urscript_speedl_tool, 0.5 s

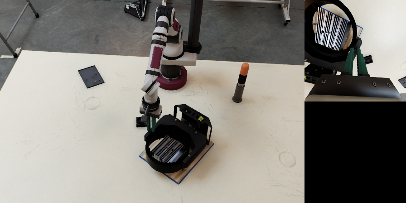R -10 1137 903, 0 100 0, -93 0 36, 9. Camera 1267, 0 73 68, 100 0 0

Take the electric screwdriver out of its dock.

speedl(in_tool([-0.018, -0.016, -0.042, -0.01, -0.02, -0.04]), a=5)
rq_move(225)
